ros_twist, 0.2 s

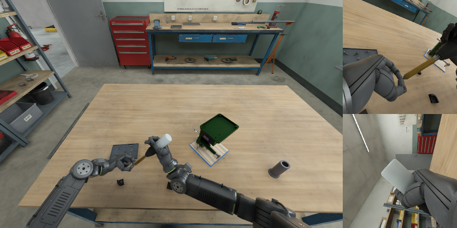R 436 84 243, 3 71 71, 99 6 -10, 0, tips 15 44 98, 17 46 104, 4 38 100, -10 43 103, -24 63 92. L 408 168 85, -20 -86 -47, -96 7 27, 0, tips 15 -34 90, 16 -46 91, 5 -37 54, -9 -36 48, -18 -35 44. Base. Camera 135 2 675, 72 0 -69, 0 -100 0

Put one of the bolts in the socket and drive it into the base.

right_twist: {linear: {x: 0.000, y: 0.000, z: 0.000}, angular: {x: 0.00, y: 0.00, z: 0.00}}
right_gripper: {position: 0.000}
right_thumb: {thumb_x: 0.000, thumb_y: 0.000, thumb_z: 0.000}
right_index: {index_x: 0.000, index_y: 0.000, index_z: 0.000}
right_middle: {middle_x: 0.000, middle_y: 0.000, middle_z: 0.000}
right_ring: {ring_x: 0.000, ring_y: 0.000, ring_z: 0.000}
right_little: {little_x: 0.000, little_y: 0.000, little_z: 0.000}
left_twist: {linear: {x: -0.004, y: -0.002, z: 0.001}, angular: {x: 0.00, y: 0.00, z: 0.00}}
left_gripper: {position: 0.000}
left_thumb: {thumb_x: 0.000, thumb_y: 0.000, thumb_z: 0.000}
left_index: {index_x: 0.000, index_y: 0.000, index_z: 0.000}
left_middle: {middle_x: 0.000, middle_y: 0.000, middle_z: 0.000}
left_ring: {ring_x: 0.000, ring_y: 0.000, ring_z: 0.000}
left_little: {little_x: 0.000, little_y: 0.000, little_z: 0.000}
cmd_vel: {linear: {x: 0.000, y: 0.000}, angular: {z: 0.00}}
